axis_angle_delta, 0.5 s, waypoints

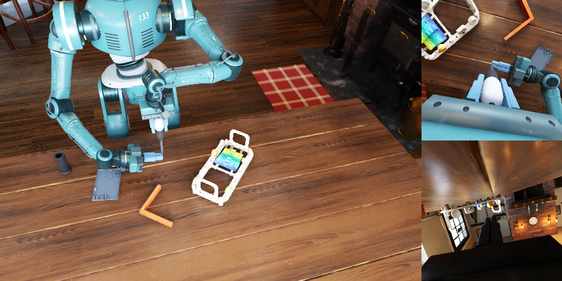R 419 32 65, 0 98 -20, -100 0 0, 2. L 424 45 224, 0 0 -100, 0 -100 0, 34. Base. Camera 1309 -23 1074, -66 20 -72, 26 96 2

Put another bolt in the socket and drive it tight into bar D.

right position: 0.0 0.0 0.0; gripper: 0.0
left position: -0.2 -0.2 -0.9; rotation: -0.99 -0.11 -0.07 0.1; gripper: 0.0
base: 0.0 0.0 0.0
